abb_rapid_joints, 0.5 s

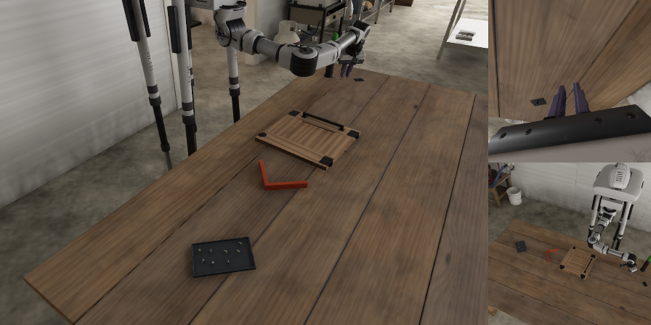R joints 12 83 -83 96 -85 87 134, 638 355 76, -18 21 -96, -77 -63 0, 16. Torso joints 568. Base. Camera 1064 -1140 672, -44 67 -60, 83 55 0
MoveAbsJ [12.4,82.7,-82.9,95.8,-84.9,86.6,133.9], vmax, fine, tool0;
g_MoveTo 15.7;
Set_torso [567.7];
Set_base [0.0,0.0,0.0];

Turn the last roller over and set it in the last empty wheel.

MoveAbsJ [12.5,82.7,-82.9,95.9,-84.9,86.5,133.9], vmax, fine, tool0;
Set_base [21.1,78.2,0.0];
